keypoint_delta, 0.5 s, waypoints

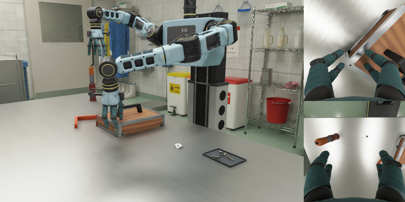R -315 60 1549, 0 100 0, 64 0 -77, 112, tips 19 -66 131, 19 66 131, -19 66 131, -19 -66 131. L -152 303 1015, 3 98 21, 16 -21 96, 50, tips 19 33 131, 19 -33 131, -19 -33 131, -19 33 131. Base. Camera 366, 0 22 98, 100 1 0

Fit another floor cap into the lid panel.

R500500500 L500475496500501495501499504t500499500i500501500m500501500r500499500 B500500500
